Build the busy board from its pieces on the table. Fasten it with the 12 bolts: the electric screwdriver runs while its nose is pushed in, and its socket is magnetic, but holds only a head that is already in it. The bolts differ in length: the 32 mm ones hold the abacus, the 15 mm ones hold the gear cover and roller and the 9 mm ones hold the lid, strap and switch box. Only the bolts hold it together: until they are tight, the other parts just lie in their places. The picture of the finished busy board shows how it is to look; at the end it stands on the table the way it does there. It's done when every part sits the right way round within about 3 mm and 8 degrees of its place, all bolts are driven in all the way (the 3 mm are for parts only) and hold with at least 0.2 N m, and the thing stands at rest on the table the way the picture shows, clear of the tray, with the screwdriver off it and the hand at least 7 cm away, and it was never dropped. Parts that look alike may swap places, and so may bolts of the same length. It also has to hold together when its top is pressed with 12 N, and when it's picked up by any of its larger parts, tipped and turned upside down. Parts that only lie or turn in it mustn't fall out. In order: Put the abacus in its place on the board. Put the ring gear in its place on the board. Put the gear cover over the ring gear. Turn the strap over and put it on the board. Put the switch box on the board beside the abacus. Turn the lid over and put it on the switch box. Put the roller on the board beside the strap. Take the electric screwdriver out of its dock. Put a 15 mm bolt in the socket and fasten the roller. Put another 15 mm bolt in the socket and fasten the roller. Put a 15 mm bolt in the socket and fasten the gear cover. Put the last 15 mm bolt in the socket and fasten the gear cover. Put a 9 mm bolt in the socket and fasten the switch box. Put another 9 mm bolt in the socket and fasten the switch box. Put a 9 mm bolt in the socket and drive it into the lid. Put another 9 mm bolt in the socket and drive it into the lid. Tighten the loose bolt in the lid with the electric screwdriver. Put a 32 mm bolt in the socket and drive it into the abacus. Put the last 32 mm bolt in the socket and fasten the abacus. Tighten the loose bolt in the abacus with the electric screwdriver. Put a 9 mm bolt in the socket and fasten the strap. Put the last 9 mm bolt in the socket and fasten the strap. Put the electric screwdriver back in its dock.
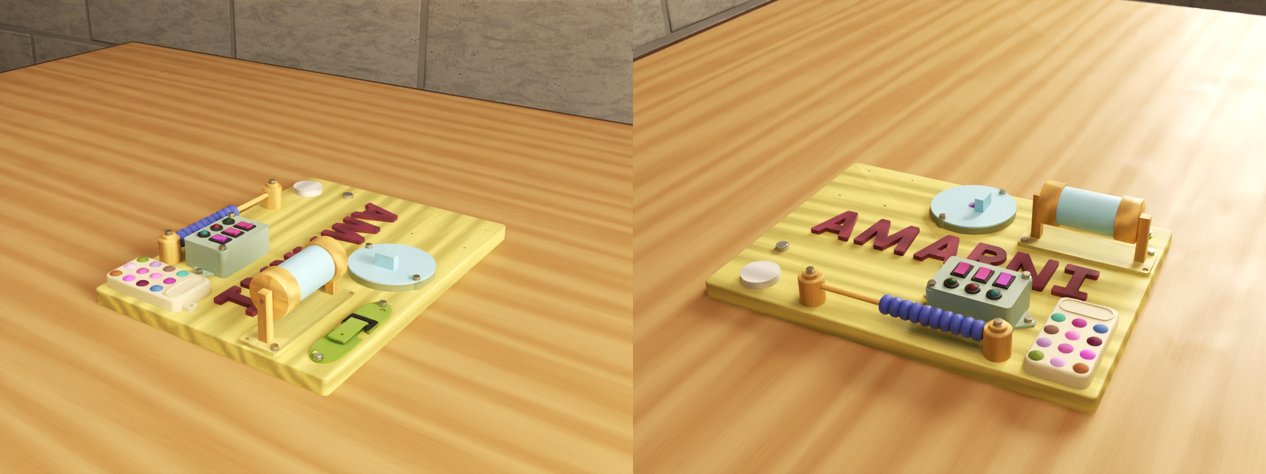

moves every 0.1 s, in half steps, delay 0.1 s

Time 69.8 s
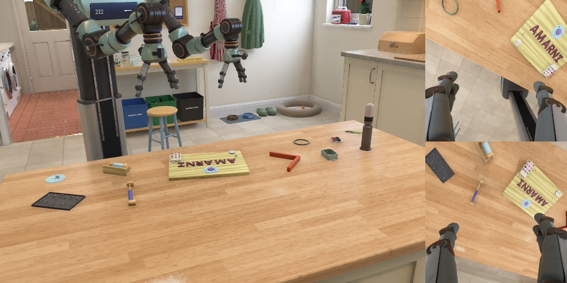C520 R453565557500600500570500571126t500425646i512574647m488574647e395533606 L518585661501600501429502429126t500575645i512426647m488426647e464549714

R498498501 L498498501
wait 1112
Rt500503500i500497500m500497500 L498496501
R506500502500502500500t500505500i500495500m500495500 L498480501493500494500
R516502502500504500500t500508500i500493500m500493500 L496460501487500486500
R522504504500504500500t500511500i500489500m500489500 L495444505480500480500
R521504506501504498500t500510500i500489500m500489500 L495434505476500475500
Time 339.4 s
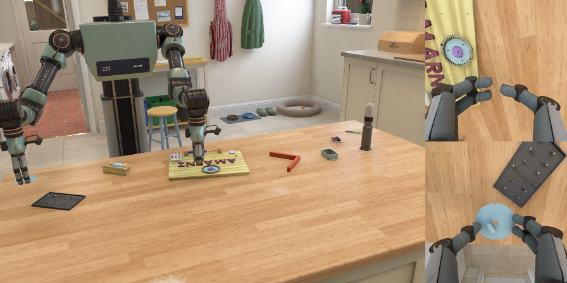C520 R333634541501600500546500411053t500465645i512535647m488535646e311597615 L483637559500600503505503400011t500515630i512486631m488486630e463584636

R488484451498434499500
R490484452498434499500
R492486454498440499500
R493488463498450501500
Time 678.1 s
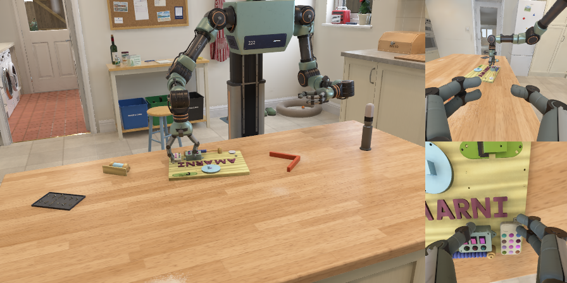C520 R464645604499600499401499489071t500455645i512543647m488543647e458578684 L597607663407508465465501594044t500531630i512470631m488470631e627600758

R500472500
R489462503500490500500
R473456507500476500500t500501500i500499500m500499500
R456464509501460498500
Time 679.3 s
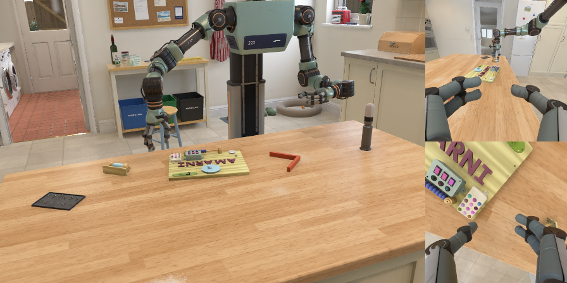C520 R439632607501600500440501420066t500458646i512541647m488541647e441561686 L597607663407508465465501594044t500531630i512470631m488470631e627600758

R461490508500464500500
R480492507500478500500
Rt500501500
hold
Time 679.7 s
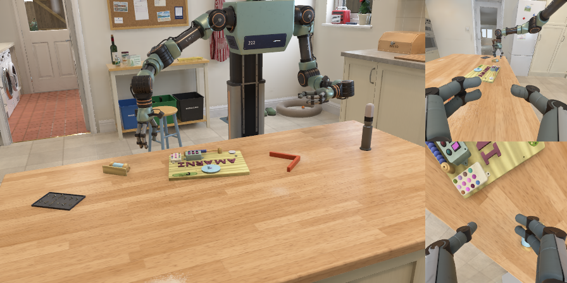C520 R430630608501600500465501406066t500458646i512541647m488541647e439557686 L597607663407508465465501594044t500531630i512470631m488470631e627600758

R501498502
hold
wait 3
B500499500
B500490500
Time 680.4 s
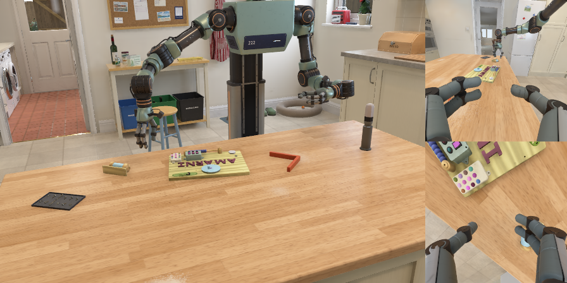C520 R430630608501600500465501406065t500458646i512541647m488541647e439557686 L597607663407508465465501594044t500531630i512470631m488470631e627600758

B500476500
B501461500
B501450500
B501445500
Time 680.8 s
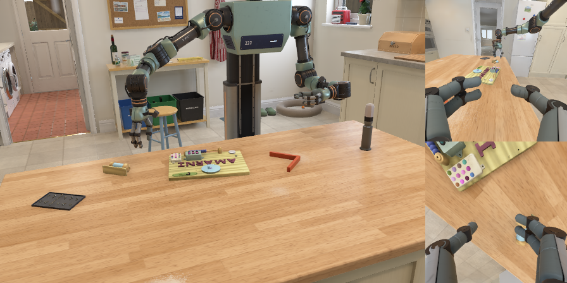C520 R423629605500600500465500406065t500458646i512541647m488541647e430557683 L590607661407508465465501594044t500531630i512470631m488470631e618600755

B500444500
B500450500
B500462500
B501475500
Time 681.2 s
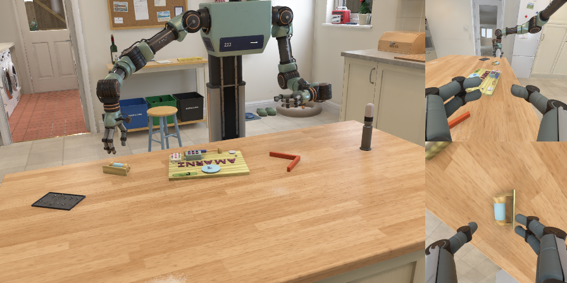C520 R398631596501600501465501406065t500459646i512541647m488541647e408557675 L565607651407509465465501594044t500531630i512470631m488470631e596600747

hold
hold
hold
hold
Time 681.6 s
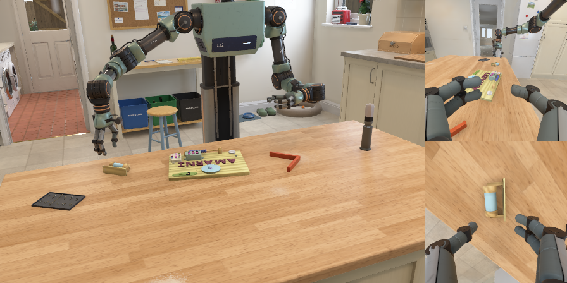C520 R393630594501600501465501406065t500459646i512541647m488541647e401557673 L560607649407509465465501594044t500531630i512470631m488470631e591600745

hold
hold
hold
hold
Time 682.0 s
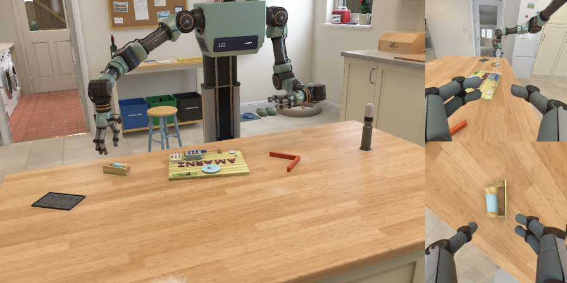C520 R393630594501600500465501406065t500459646i512541647m488541647e402557672 L560607650407508465465501594044t500531630i512470631m488470631e590600745

hold
hold
hold
hold
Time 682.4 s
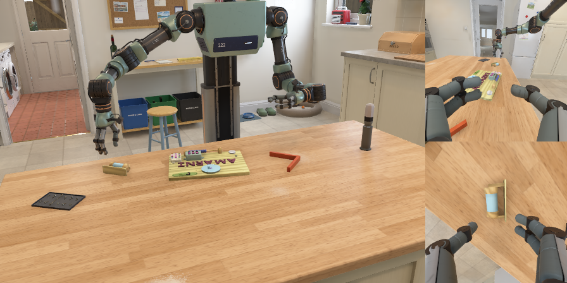C520 R394630594501600500465501406065t500459646i512541647m488541647e402557672 L561607650407508465465501594044t500531630i512470631m488470631e590600745

hold
hold
R501504502
R499514504
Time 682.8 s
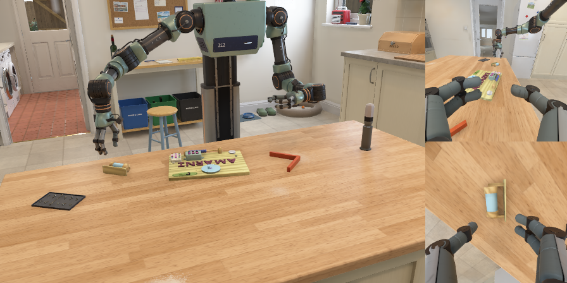C520 R393630594501600500465501406065t500459646i512541647m488541647e402557672 L560607649407508465465501594044t500531630i512470631m488470631e590600745

R497526503
R497536503
R499534504
R499526504
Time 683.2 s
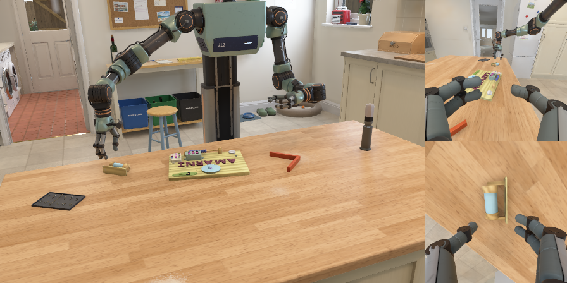C520 R393636594501600500465501406065t500459646i512541647m488541647e405561672 L561607650407508465465501594044t500531630i512470631m488470631e590600745

R499514502499500502500
hold
hold
hold
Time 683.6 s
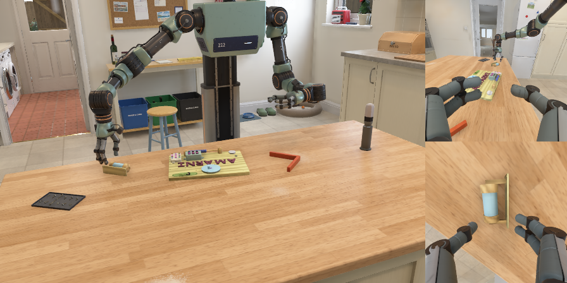C520 R393640594501600501465501406065t500459646i512541647m488541647e407563671 L561607649407508465465501594044t500531630i512470631m488470631e590600745

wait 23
R501498502
R501510504502498501500
R501524504
R503532503
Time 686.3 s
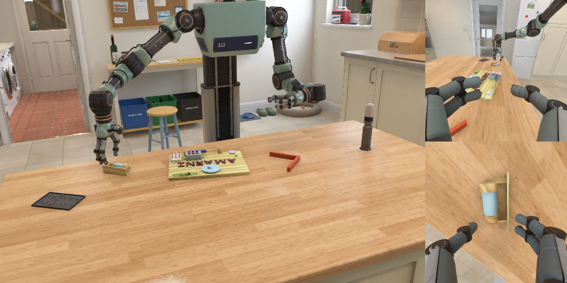C520 R392641595500600501466501406065t500459646i512541647m488541647e408564670 L561607650407508465465501594044t500531630i512470631m488470631e590600745

R501534504
R501530504
R501522504500500500500
R501510502
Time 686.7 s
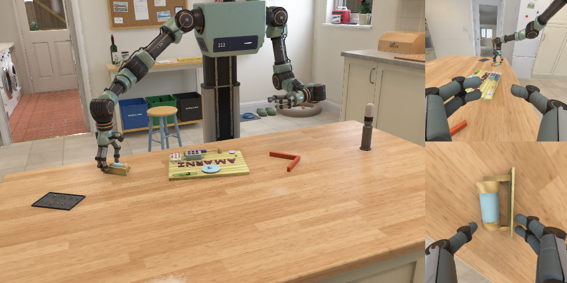C520 R392649595501600502466502406065t500459646i512541647m488541647e412568668 L561607649407508465465501594044t500531630i512470631m488470631e590600745

hold
hold
hold
hold
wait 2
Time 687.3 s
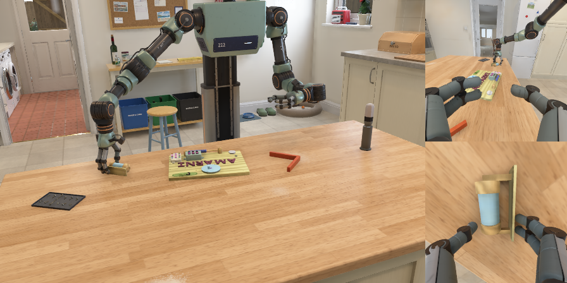C520 R393651595501600502466502406065t500459646i512541647m488541647e413568668 L561607650407508465465501594044t500531630i512470631m488470631e590600745

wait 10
Rt500503500i500497500m500497500
Rt500512500i500488500m500488500
Rt500512500i500488500
Rt500504499i500497499m500497499
Rt500513497i500490498m500490498
Rt500526492i500481495m500481495
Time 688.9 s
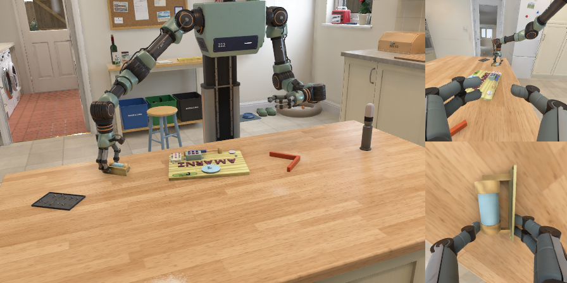C520 R393651595501600502466502406051t500466646i512534647m488534647e413568668 L561607650407508465465501594044t500531630i512470631m488470631e590600745

Rt500534487i500473492m500473492
hold
Rt500533487i500473492m500473492
Rt500532488
Rt500531489i500474493m500474493
Rt500530489
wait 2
R501496502i500475493m500475493
R501488502
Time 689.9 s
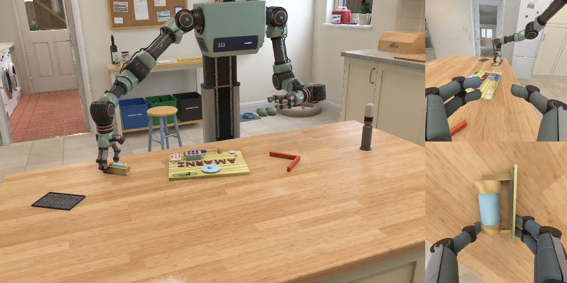C520 R393651595501600502466502406048t500468645i512533646m488533646e413568668 L561607650407508465465501594044t500531630i512470631m488470631e590600745

R501476502
R501470502
R501472502
R501482502
